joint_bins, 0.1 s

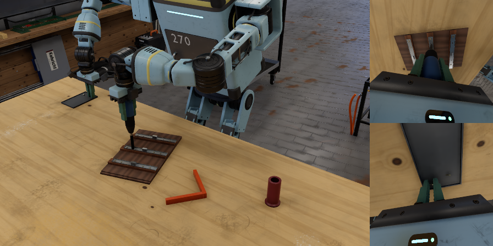R joints 14 99 -53 111 -106 35 24, 223 -538 15, 0 0 -100, 2 -100 0, 11. L joints 93 9 -86 90 76 -91 -10, 442 -25 166, 0 -1 -100, -100 0 0, 35. Torso joints 472. Base. Camera 1262 930 836, -66 -56 -50, -63 78 -3

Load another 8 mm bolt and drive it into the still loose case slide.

128 128 128 128 128 128 128 20 128 128 128 128 128 128 128 1 128 128 128 128
